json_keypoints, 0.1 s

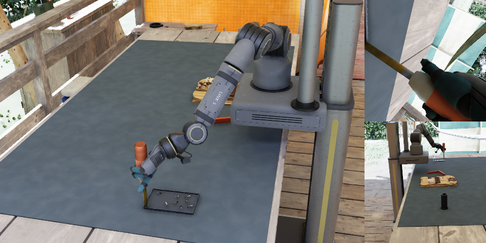R 407 529 122, 92 -9 -38, 6 99 -10, 0, tips 58 79 65, 17 26 69, 4 21 57. Base. Camera -47 1532 831, 25 -85 -46, -97 -26 -4
{"arm": {"points": [296.3, 540.1, 167.5, 406.0, 519.1, 122.7, 407.2, 538.9, 120.8], "thumb": [57.6, 79.1, 65.5], "index": [17.2, 26.4, 69.2], "middle": [3.9, 20.8, 57.2]}, "base": [0.0, 0.0, 0.000]}

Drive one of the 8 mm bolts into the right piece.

{"arm": {"points": [296.2, 540.2, 168.3, 405.8, 519.1, 123.0, 407.0, 539.0, 121.1], "thumb": [54.3, 79.8, 67.5], "index": [17.4, 25.6, 61.7], "middle": [4.6, 24.7, 50.7]}, "base": [0.1, -0.1, 0.000]}
